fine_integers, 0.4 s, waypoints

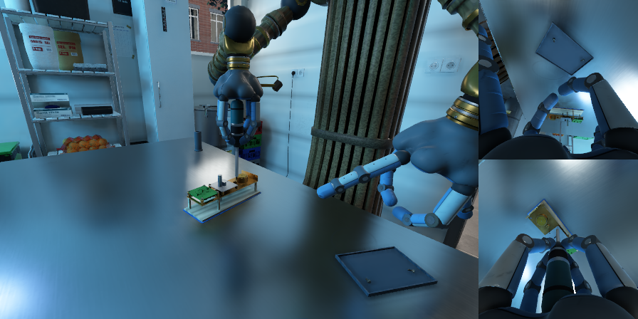R 581 22 206, 1 1 -100, 96 28 1, 24, tips 0 -21 178, 20 1 178, -2 22 178, -23 -2 178. L 496 400 130, -1 -34 -94, 55 78 -29, 8, tips 0 14 163, 146 0 158, 0 -14 163, -146 0 158. Base. Camera 945 519 345, -57 -76 -32, -80 60 1
58142,2168,20575,18782,25092,197,2424,0,-2138,17814,2040,104,17765,-190,2245,17773,-2295,-157,17770,49625,40044,12993,8649,28798,-5100,761,0,1357,16294,14586,0,15776,16,-1364,16284,-14594,22,15752,0,0,0

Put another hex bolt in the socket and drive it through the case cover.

58127,2172,20700,18783,25088,206,942,100,658,15916,-1763,-39,14962,10,-1755,14773,1594,28,14967,48036,42289,10406,14406,27291,-1871,768,0,1362,16291,14539,0,15827,16,-1412,16312,-14621,24,15736,2,-8,0
